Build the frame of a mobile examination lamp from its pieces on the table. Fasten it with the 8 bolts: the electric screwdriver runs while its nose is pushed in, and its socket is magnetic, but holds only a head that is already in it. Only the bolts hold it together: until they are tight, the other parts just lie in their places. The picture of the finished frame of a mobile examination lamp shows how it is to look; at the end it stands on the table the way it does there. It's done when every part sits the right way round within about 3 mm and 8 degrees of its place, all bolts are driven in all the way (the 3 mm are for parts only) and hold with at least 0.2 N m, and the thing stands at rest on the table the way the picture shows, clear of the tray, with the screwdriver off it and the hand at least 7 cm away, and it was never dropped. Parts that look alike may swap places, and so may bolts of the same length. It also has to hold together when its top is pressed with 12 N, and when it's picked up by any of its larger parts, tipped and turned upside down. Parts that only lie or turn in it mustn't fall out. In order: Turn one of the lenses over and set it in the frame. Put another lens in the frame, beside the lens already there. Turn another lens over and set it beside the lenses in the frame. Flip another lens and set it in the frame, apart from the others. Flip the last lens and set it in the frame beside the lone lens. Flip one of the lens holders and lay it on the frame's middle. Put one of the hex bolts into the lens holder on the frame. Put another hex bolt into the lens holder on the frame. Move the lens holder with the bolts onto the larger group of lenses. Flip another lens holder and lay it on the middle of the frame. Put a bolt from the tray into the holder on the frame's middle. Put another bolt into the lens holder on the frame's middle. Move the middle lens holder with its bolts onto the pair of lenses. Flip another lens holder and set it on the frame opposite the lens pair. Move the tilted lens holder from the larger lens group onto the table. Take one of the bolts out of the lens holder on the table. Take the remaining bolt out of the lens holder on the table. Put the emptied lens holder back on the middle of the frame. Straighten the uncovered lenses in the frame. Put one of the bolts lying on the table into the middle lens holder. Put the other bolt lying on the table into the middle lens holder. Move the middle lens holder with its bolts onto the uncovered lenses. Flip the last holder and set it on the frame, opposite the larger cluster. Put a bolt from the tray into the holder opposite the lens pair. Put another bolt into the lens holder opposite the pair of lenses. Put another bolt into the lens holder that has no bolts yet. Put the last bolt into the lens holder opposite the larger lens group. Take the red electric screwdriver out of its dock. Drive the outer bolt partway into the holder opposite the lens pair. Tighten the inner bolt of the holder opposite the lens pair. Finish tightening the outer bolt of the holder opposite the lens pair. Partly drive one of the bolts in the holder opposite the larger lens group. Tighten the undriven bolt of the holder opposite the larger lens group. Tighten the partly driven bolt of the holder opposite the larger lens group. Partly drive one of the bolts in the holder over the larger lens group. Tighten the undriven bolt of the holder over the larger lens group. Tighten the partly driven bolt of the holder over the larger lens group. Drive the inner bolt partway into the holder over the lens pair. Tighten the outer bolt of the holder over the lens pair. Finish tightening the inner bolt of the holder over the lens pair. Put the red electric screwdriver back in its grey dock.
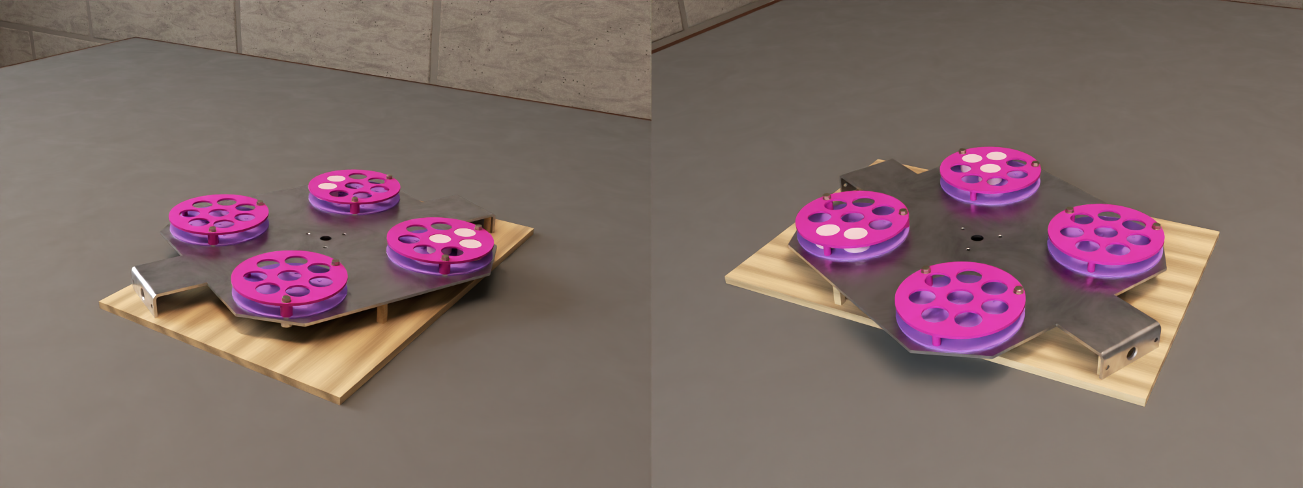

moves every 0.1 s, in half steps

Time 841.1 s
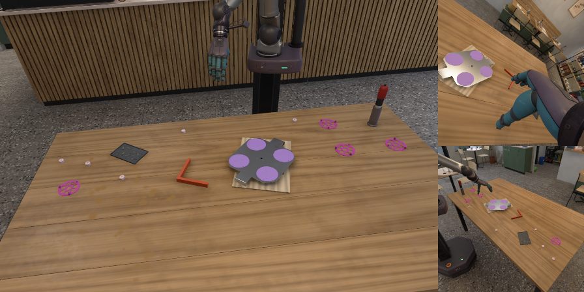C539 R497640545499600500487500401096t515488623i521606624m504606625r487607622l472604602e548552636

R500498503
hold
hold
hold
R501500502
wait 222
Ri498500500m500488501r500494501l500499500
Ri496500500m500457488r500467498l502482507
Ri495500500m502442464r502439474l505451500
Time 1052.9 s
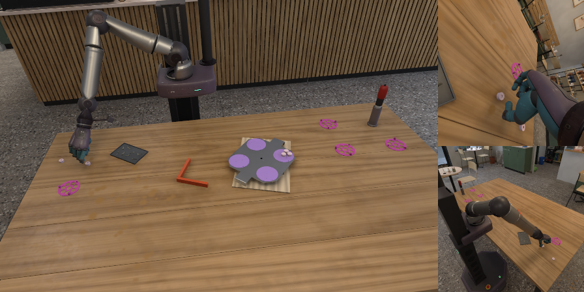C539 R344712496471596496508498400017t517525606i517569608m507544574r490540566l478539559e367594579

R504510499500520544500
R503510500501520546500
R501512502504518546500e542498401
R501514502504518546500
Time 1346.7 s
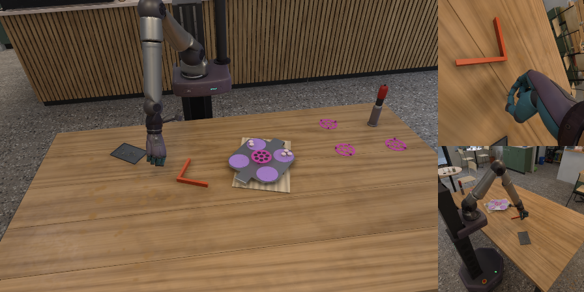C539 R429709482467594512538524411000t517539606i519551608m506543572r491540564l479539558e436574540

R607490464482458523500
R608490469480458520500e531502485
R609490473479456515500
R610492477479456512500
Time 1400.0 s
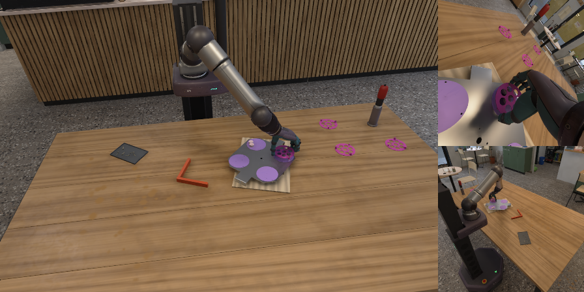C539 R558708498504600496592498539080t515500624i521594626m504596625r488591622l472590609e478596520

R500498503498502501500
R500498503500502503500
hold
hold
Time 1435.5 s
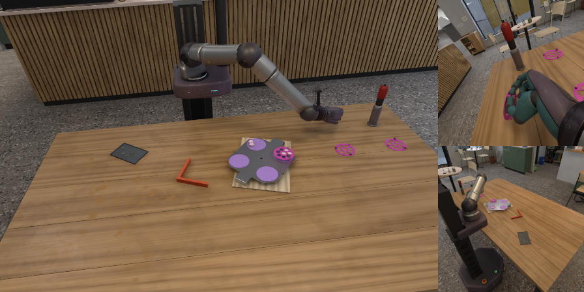C539 R625703560521550584597500476000t518536606i519555607m507544566r490542559l478541553e522621536

R493520487534500493500
R495516494525500494500
R496512495
hold
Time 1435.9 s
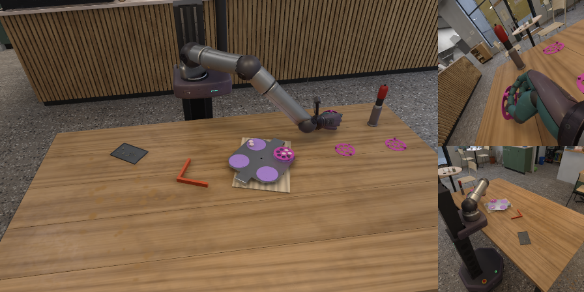C539 R624706558522536591597500476000t518538605i520552606m507544566r490542559l478541553e522631533

hold
R498500501502500499500t500501500
hold
Ri500499501
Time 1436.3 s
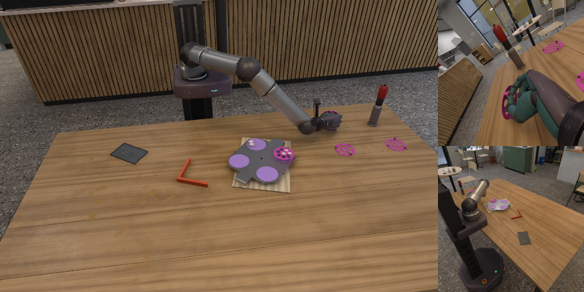C539 R624706558522534591597500476000t518538605i520552606m507544566r490542559l478541553e522632533

hold
Rt500501499i500498500
Rt500502499
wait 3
Ri500498500
hold
Rt500501500i500501500m500500502r500500502l500500502
Rt500498501i499506500m500499505r500500504l501499504
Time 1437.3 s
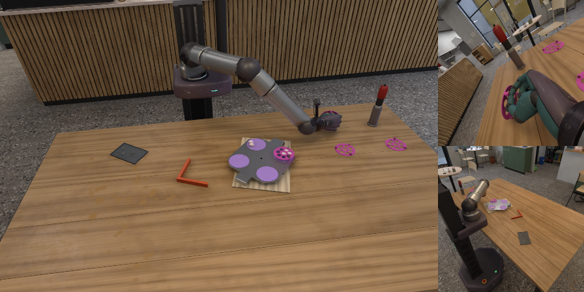C539 R625706558522534591597500476000t517539605i519551607m507544567r490542560l478541554e522632533

Rt500497501i499507501m500501505r500500504l500499503
R496498498t500495501i499507501m500501504r500500503
R495502494497500500500m500500502r500500502l500500502
R493506487496500501500t500497500i499503500m500500502
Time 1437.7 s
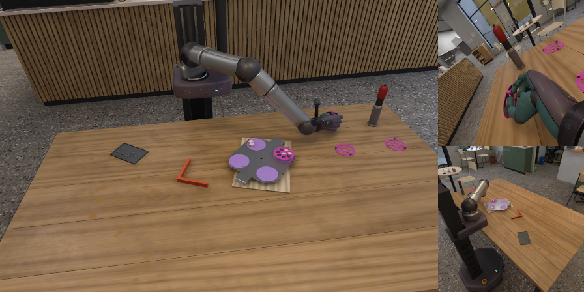C539 R624706558522534591597500476003t517534606i518559608m507545572r490541564l478539557e522632533

R493510483493500500500i500502500m500499501r500499501
R493512480490500503500t500498500m500499501r500499501l500500501
R494514477482500503500t500499500
R494516477475500506500r500499501
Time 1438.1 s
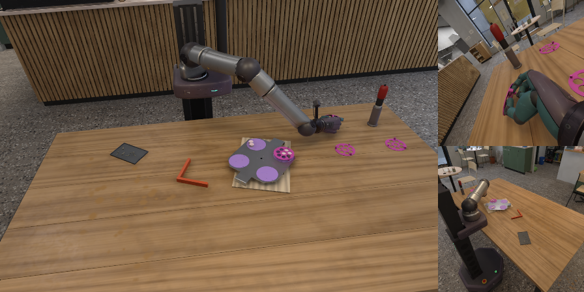C539 R624709555522539589597500476005t517532606i518561608m507543574r490541565l478540559e521632533

R494518477466500507500
R493520480460500509500
R493522483458500511500
R494522485455500510500
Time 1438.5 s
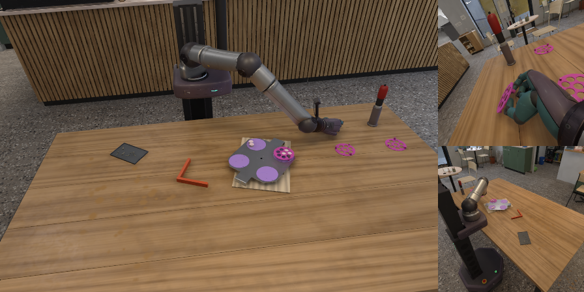C539 R623712551520554582597500476005t517532606i518561608m507543574r490540566l478540559e522627534

R493524487454500511500
R495522489454500511500e520454538
R494522492454500511500
R495520494455500510500
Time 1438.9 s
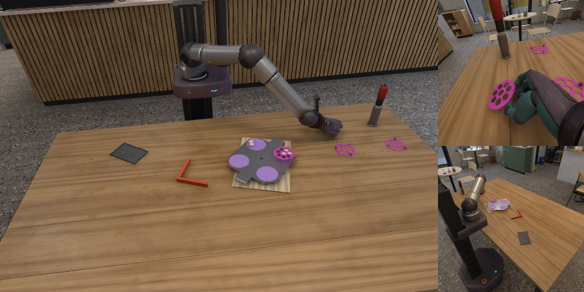C539 R622717548516575564597500476005t517532606i518561608m507543574r490540566l478540559e525620539

R498518494455500510500
R496516495460500509500t500499500i499502500
R498512494467500506500
R496510491476500505500t500496500i499504499
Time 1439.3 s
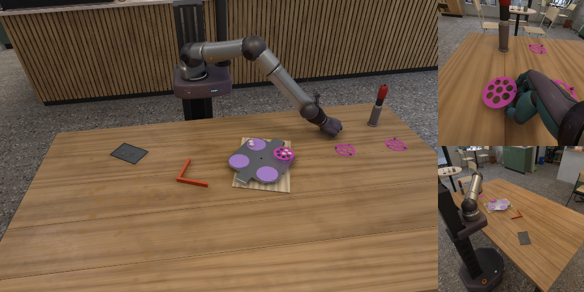C539 R621721546511588546597500476006t517532606i518563608m507543574r490540566l478540559e527615545

R496504488
R494502485t500495500i500504500
R492500481
R492498479t500496500i500504500
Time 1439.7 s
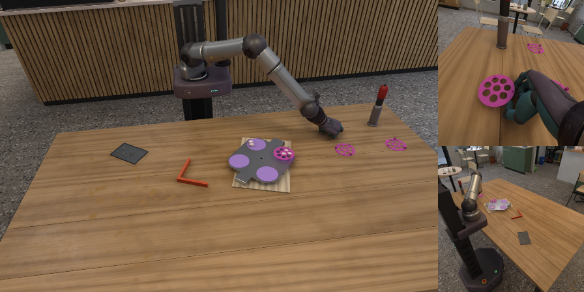C539 R621722544510591541597500476014t517527606i518567608m507543574r490540566l478540559e528614546

R491498477
R492498476t499496500i499503500
R492498476i499502500
R492498476t499496500i499503500
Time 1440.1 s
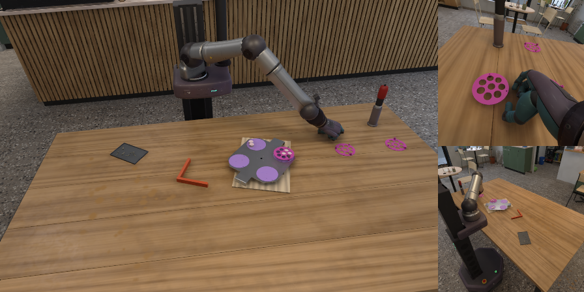C539 R620722540510591541597500476020t517522606i517571608m507543574r490540566l478540559e527615544

R492498476t500498500
R492498479t500498500i500503500
R494496482
R495498486i500501500
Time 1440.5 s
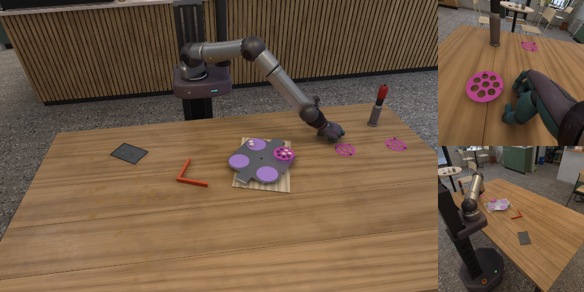C539 R619722536510591541597500476024t516520606i517574608m507543574r490540566l478540559e526615543

hold
hold
hold
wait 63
R497494502
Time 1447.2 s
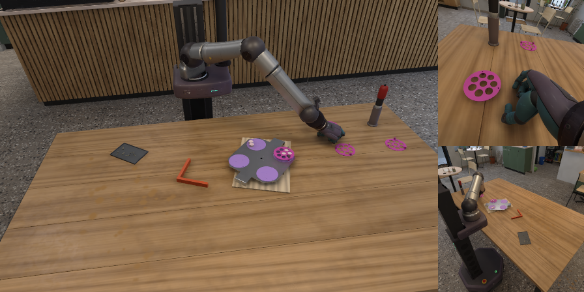C539 R619722535510591541597500476024t516520606i516575608m507543574r490540566l478540559e526616543

R497488502
R497478500
R497462500
R498450501
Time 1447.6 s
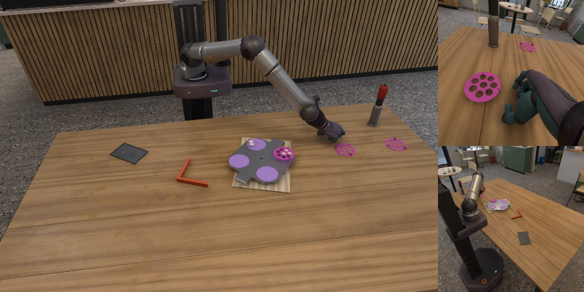C539 R619719535510591541597500476024t516520606i516575608m507543574r490540566l478540559e526614543

R500442503e499460523
R500442503
R497452502
R498466501
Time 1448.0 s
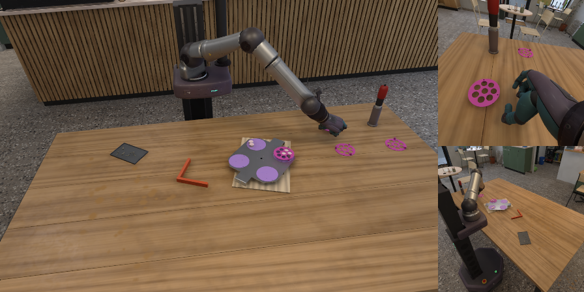C539 R619711535510591541597500476024t516520606i516575608m507543574r490540566l478540559e525607546

hold
hold
hold
hold
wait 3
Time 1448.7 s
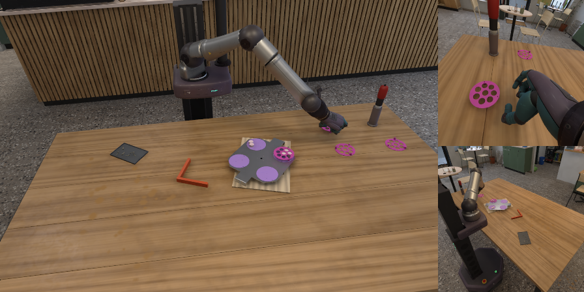C539 R619709535510591541597500476024t516520606i516575608m507543574r490540566l478540559e525606547

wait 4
Rt500498504i500503505m499500504
Rt502491512i500512514m499500518r500499511l501498505
Rt500481517i502523516m498519540r499507535l501498523
Rt500474512i503524509m498550544r497541553l497521545
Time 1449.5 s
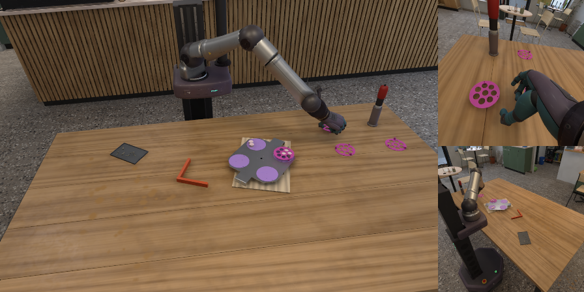C539 R619709535510591541597500476054t517505622i517595624m505553608r489541593l480536577e525606547

Rt500479504i504513503m499559529r498559541l492557539
Rt498490499m500542508r499550516l492563516
Rt498496499i502502500m500518500r500525501
Ri501503499r500513498l500515494
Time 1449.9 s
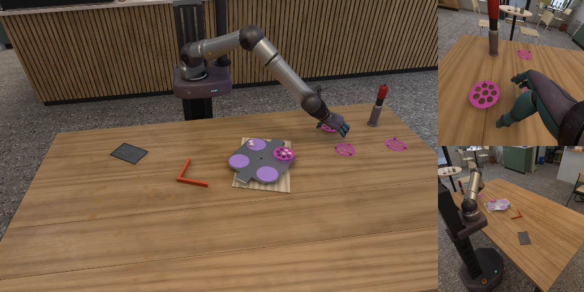C539 R619709535510591541597500476096t515489623i521604625m504605625r488600623l471601604e525606547

Rr500508499
Rl501502499
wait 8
R497498502
R497496507496500501500
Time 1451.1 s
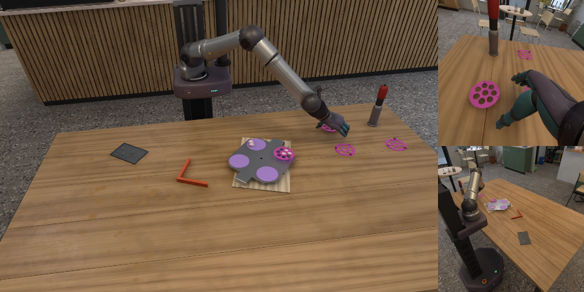C539 R619709535510591541597500476096t515488623i521606624m504606626r488607622l472604602e525606547

R501496514491500501500t500501501i500498501r500498500l500499500
R503498525487502502500i500499501m500498500
R507500537481502504500i500497501m500499500r500497500l500499501
R510500552473504507500t500507502i500496501m500498500
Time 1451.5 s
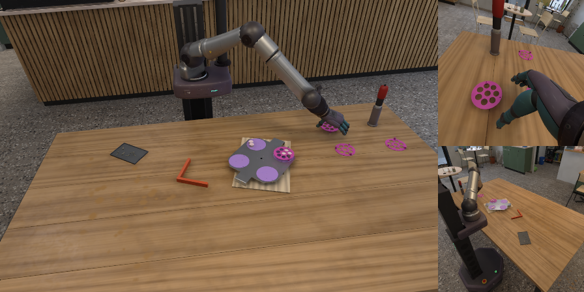C539 R620709538509593534597500475096t515489623i521603625m504605626r488603622l472603603e526604550

R514500564467504509500t500503501i500498501m500501500r500498500l500498501
R516500570463506510500t500506502i500497501m500499500
R513502569461506508500t500508502i500496501m500498500
R513500562466504507500t500512502i500494501m500497500
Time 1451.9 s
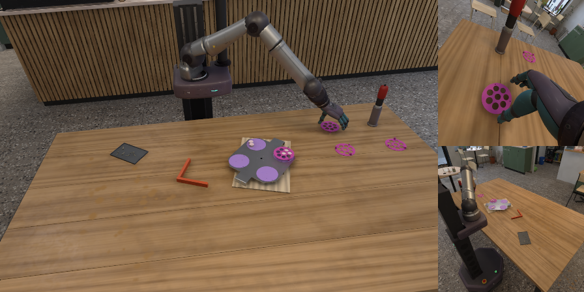C539 R622710548505599516596500472087t515499626i521598627m504603626r488602622l472601604e531599565

R510500552470504507500t500511501i500494501m500497500
R508498539478502504500
R507498527484502502500t500487498i500507499
hold
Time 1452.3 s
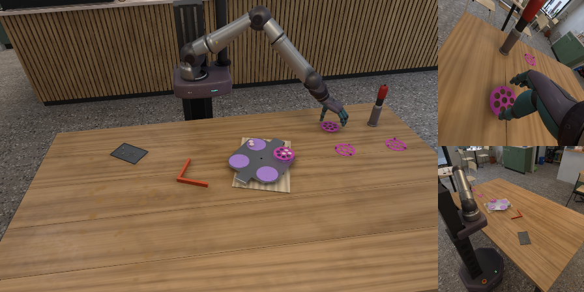C539 R624710553503600504596499471086t515499626i521598626m504601626r488602622l472601604e535598580

R500498507
R498498504498500501500
hold
hold
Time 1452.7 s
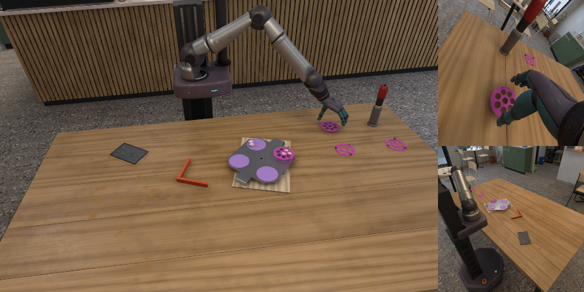C539 R624709554502600503596499471094t515492624i521601626m504601626r488602622l472601604e536598583

hold
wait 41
R498502501
R497506500
R497514500
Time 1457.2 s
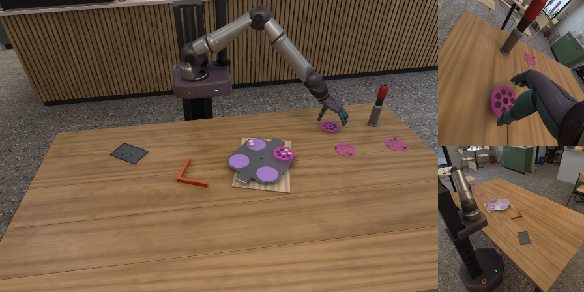C539 R624710554502600503596499471094t515492624i521601626m504601626r488602622l472601604e536598583

R497522500
R497528500
R497530500
R497526502
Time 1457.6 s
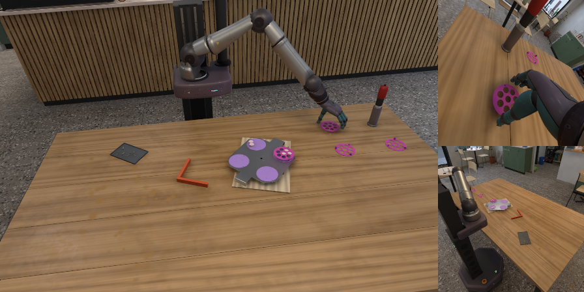C539 R624715554502600503596499471094t515492624i521601626m504601626r488602622l472601604e537600581

R498518501
R498512501
R498508501
hold
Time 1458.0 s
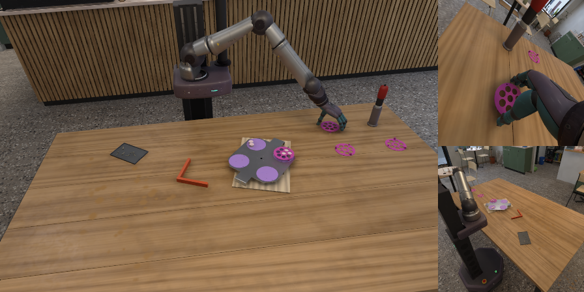C539 R624717554502600503596499471094t515492624i521601626m504601626r488602622l472601604e538602580

hold
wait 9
Rt500507500i500494500m500493500r500494500l500492504
Rt500504501i500496501m500500499l500496502
Rt500506501m500499500r500495500l500497502
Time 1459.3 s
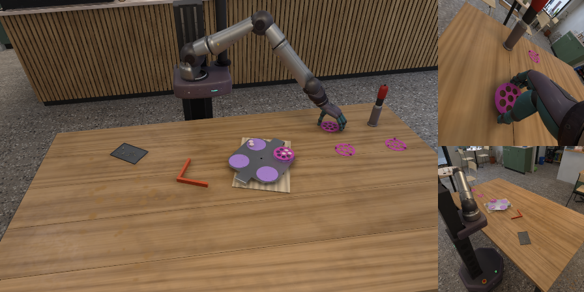C539 R624717554502600503596499471086t515497625i521597626m504597625r488598622l472597606e538602580

Rt500506501i500498500m500499500r500496500l500499501
hold
hold
hold
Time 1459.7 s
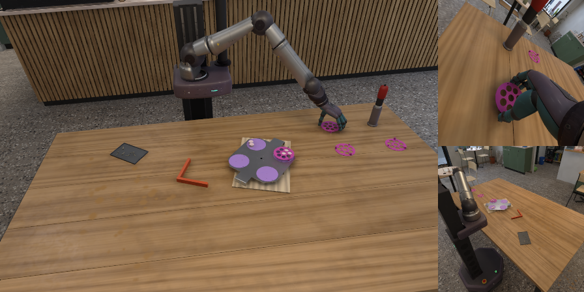C539 R624717554502600503596499471082t515500626i521596626m504598625r488594622l472595607e538602580

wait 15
Rt499503500i500498500
hold
Rm500498500
Rt500504500r500499500l500499500
Rm500498500
Ri500498500m500497500r500498500
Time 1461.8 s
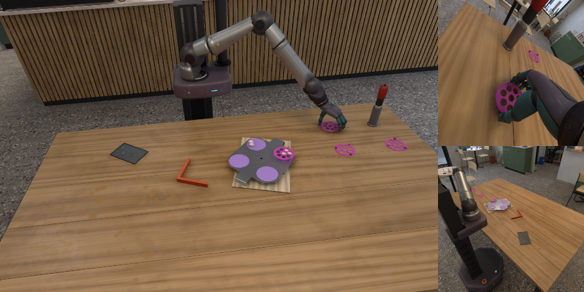C539 R624717554502600503596499471081t515501625i521596626m504597625r488593622l472594607e538602580

Ri500497500l500500501
Rt501505500
Rr499500500l500498501
Rt501506500m500497500
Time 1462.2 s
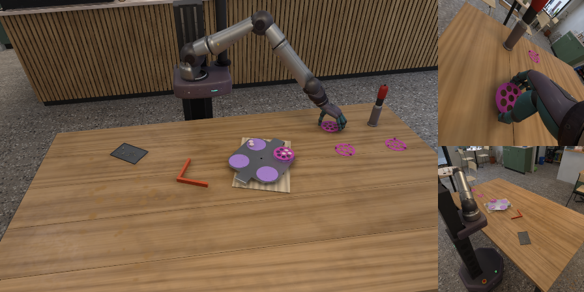C539 R624717554502600503596499471081t515500625i521595625m504597625r488593622l472593608e538602580

Rt500507500i500496500m500496500
Rr501499500l500499500
Ri500496501
hold
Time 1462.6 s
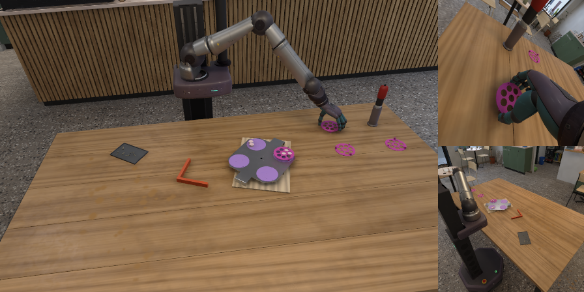C539 R624717554502600503596499471080t516501624i521594625m504596625r488593622l472591608e538602580

hold
hold
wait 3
Rt499507501
hold
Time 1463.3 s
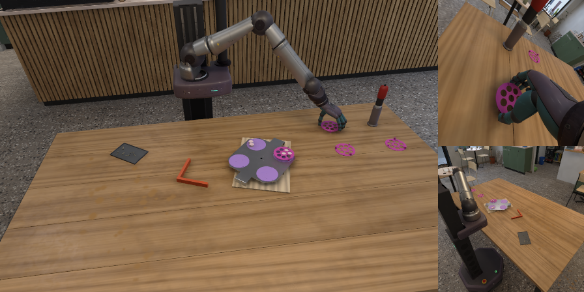C539 R624717554502600503596499471080t515500624i521594626m504596625r488593622l472591608e538602580

hold
Rt500508501
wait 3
Rr499500500
hold
hold
Ri499496500r501499500
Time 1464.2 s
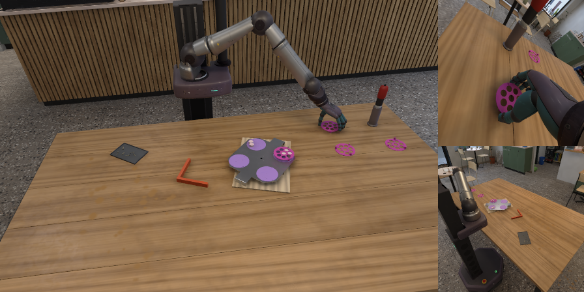C539 R624717554502600503596499471080t515501625i521594626m504596625r487593622l472591608e538602580

Rm501496500
hold
Rr500499500
Rt501507500
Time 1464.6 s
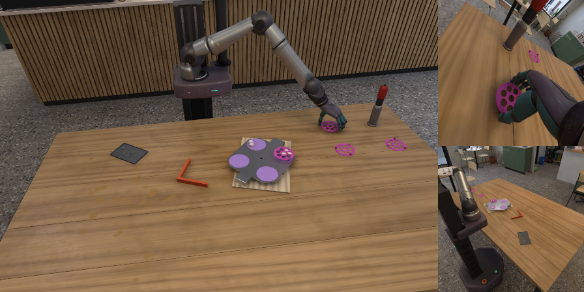C539 R624717554502600503596499471080t515500625i521594625m505596625r488592622l472591608e538602580

hold
hold
Rt500508501
Rm500497500
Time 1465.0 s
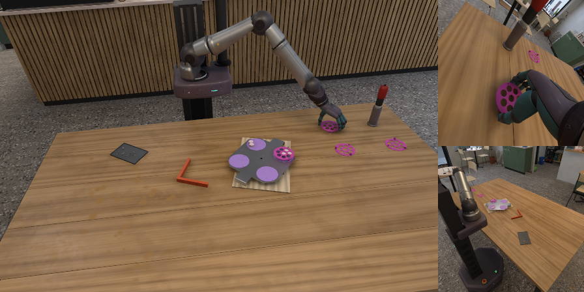C539 R624717554502600503596499471080t516500624i521594625m505596625r488592622l472591608e538602580

hold
hold
R497496500
R497490500
R494482499
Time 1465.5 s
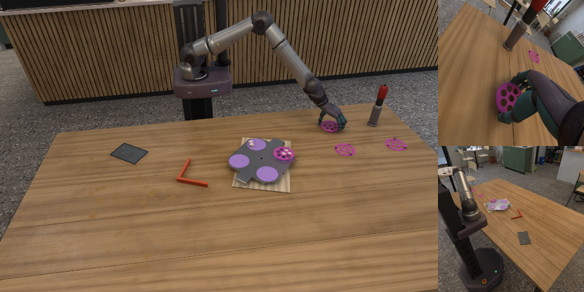C539 R624717554502600503596499471080t516500625i521594625m504596625r488592622l472591608e538602580

R490474497
R483466493
R470460482500502500500
R454456471500504500500t499508500
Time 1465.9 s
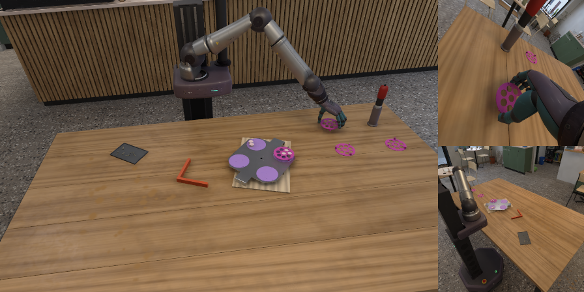C539 R623713553502600503596499471080t516500625i521594625m504596625r488592622l472591608e536598580

R439458460500506500500
R425460451498506501500i500497501
R415464443498506501500
R409470440498506501500
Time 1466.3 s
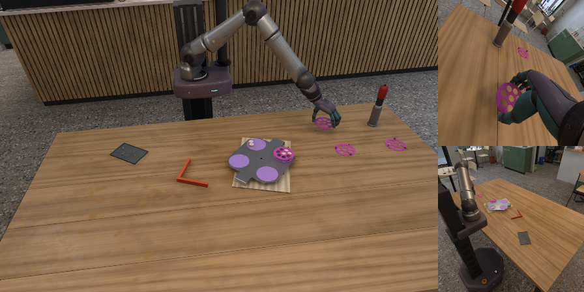C539 R612706546502600502595499468080t515501624i521594626m504596625r488592622l472591608e528589573

R405474438500506500500t500507501i500496500
R405478438500506500500
R404480436500508500500t500508501
R404482436498508501500
